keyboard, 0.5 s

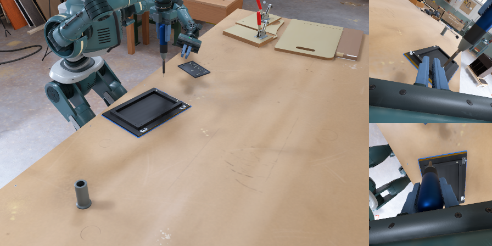R -75 718 1647, 0 100 -1, 78 0 -62, 35. L 18 839 1729, -19 15 -97, -95 -30 14, 8. Base. Camera 991, 1 58 82, 100 -2 0

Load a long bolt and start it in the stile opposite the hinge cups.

R> a46 f28 s23 x35 L> d15 r40 w16 i10 q15 j12
